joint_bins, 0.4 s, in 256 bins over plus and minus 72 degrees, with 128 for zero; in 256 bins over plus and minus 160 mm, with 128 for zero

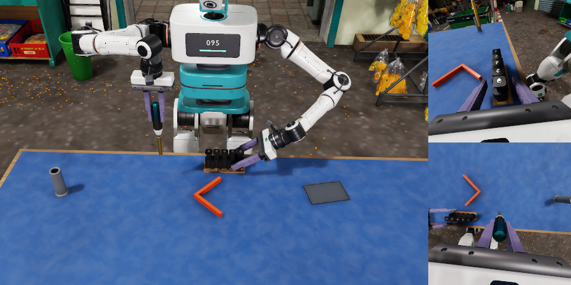R joints 106 40 -86 100 -75 102 65, 444 -176 290, 0 0 -100, -6 -100 0, 30. L joints 27 58 -54 107 -69 48 -73, 374 97 46, 3 -84 -55, -100 -3 0, 72. Torso joints 345. Base. Camera 1529 54 1082, -77 -2 -64, -4 100 1

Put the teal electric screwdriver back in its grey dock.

130 144 125 118 124 133 105 1 134 141 136 140 137 135 137 143 127 128 128 128
